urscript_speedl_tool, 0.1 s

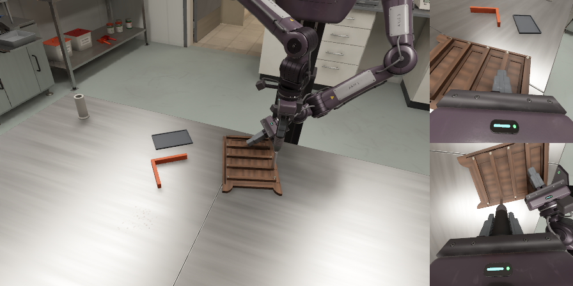R 236 546 806, -2 100 1, 17 0 99, 31. L 165 696 932, -82 56 -15, -18 0 98, 0. Base. Camera 1490, 3 60 80, 100 -4 0

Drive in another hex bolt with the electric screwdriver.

speedl(in_tool([0.009, -0.003, -0.020, 0.00, 0.00, 0.00]), a=5) # right
rq_move(255) # right
speedl(in_tool([0.000, 0.000, 0.000, 0.00, 0.00, 0.00]), a=5) # left
rq_move(255) # left
set_base([0.000, 0.000, 0.00])
